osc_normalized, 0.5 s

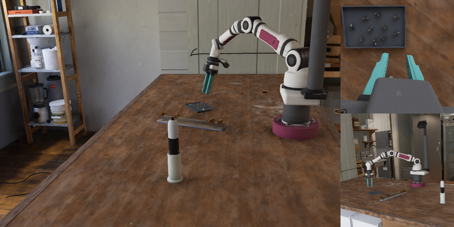R 392 -383 65, 23 17 -96, 49 -87 -3, 33. Camera 206 1356 516, 20 -93 -31, -98 -20 -4

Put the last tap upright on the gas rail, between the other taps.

[-0.487, -0.522, -0.022, 0.052, -0.147, -0.364, 0.18]
